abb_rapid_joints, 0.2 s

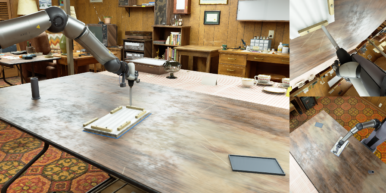R joints 115 19 -3 67 -50 24 -70, 727 -328 162, 83 -53 -20, 42 81 -40, 0, tips 31 55 86, 17 30 59, 5 28 61, -8 28 59. Torso joints 727. Base. Camera -295 -1114 438, 77 58 -27, 60 -80 1
MoveAbsJ [115.4,19.5,-2.5,67.3,-50.4,24.4,-70.1], vmax, fine, tool0;
g_MoveTo 0.0;
Set_thumb [31.1,54.5,85.9];
Set_index [16.5,30.0,59.4];
Set_middle [4.6,28.0,61.2];
Set_ring [-7.9,27.7,59.3];
Set_torso [726.7];
Set_base [0.0,0.0,0.0];

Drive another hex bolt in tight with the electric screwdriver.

MoveAbsJ [114.7,19.2,-2.8,67.2,-48.9,25.1,-71.0], vmax, fine, tool0;
Set_thumb [28.8,60.7,81.7];
Set_index [16.8,37.9,45.3];
Set_middle [4.6,36.0,43.2];
Set_ring [-7.0,34.7,37.3];
Set_base [-0.1,0.2,0.0];
